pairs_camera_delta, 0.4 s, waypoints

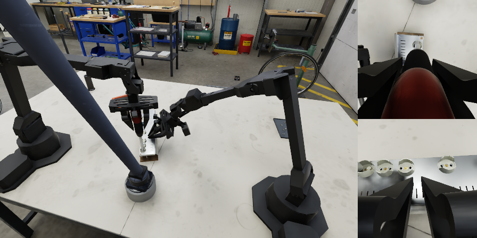R -117 72 764, -70 62 35, -14 -60 79, 9. L -141 26 632, 1 80 60, -99 9 -11, 34. Camera 571, 1 -80 -60

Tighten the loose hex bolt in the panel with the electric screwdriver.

R: rotation rx=-0.1 ry=+0.0 rz=+0.0 grip=+1 | L: rotation rx=+0.0 ry=-0.1 rz=+0.1 grip=-10
